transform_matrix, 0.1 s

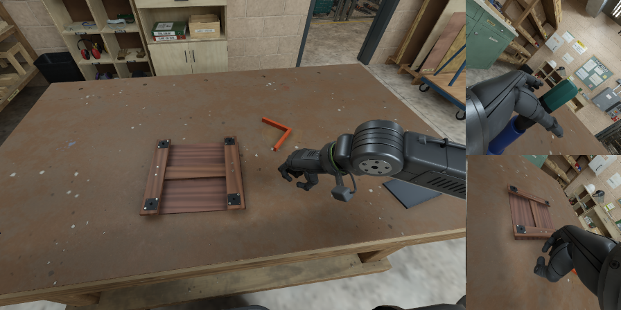R 385 -185 168, -1 -1 -100, 73 68 -1, 4, tips 15 27 90, 15 51 91, 6 36 62, -8 34 56, -18 32 50. L 415 629 162, 77 -64 -1, -64 -77 -3, 81, tips 13 11 103, 17 -88 105, 3 -90 106, -10 -90 102, -24 -87 87. Base. Camera 129 -8 587, 65 -8 -76, -12 -99 0
right matrix: -0.683 0.730 -0.008 0.385 0.730 0.683 -0.009 -0.185 -0.001 -0.012 -1.000 0.168; gripper: 0.004; thumb: 0.015 0.027 0.090; index: 0.015 0.051 0.091; middle: 0.006 0.036 0.062; ring: -0.008 0.034 0.056; little: -0.018 0.032 0.050
left matrix: -0.011 -0.639 0.769 0.415 -0.031 -0.768 -0.639 0.629 0.999 -0.031 -0.012 0.162; gripper: 0.081; thumb: 0.013 0.011 0.103; index: 0.017 -0.088 0.105; middle: 0.003 -0.090 0.106; ring: -0.010 -0.090 0.102; little: -0.024 -0.087 0.087
base: 0.000 0.000 0.000

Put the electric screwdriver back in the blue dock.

right matrix: -0.683 0.730 -0.008 0.385 0.730 0.683 -0.009 -0.186 -0.001 -0.012 -1.000 0.168; thumb: 0.015 0.028 0.090
left matrix: -0.004 -0.640 0.768 0.375 -0.031 -0.768 -0.640 0.662 1.000 -0.027 -0.016 0.162; thumb: 0.012 0.011 0.104; index: 0.018 -0.090 0.104; little: -0.024 -0.088 0.086
